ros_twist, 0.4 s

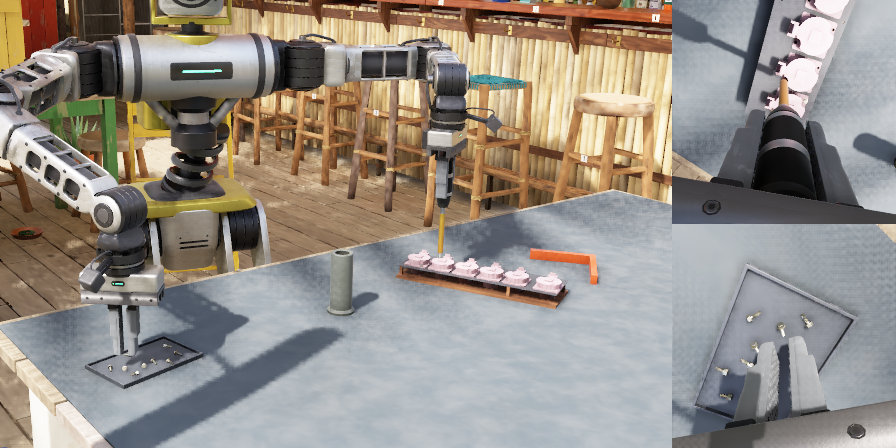R 520 -224 38, 0 0 -100, -42 -91 0, 10. L 312 418 177, 0 0 -100, 70 -71 0, 30. Base. Camera 1734 -404 589, -88 37 -29, 38 92 2

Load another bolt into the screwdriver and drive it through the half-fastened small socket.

right_twist: {linear: {x: -0.003, y: -0.002, z: -0.045}, angular: {x: 0.00, y: 0.00, z: 0.00}}
right_gripper: {position: 0.010}
left_twist: {linear: {x: -0.001, y: 0.000, z: -0.017}, angular: {x: 0.00, y: 0.00, z: 0.00}}
left_gripper: {position: 0.000}
cmd_vel: {linear: {x: 0.000, y: 0.000}, angular: {z: 0.000}}
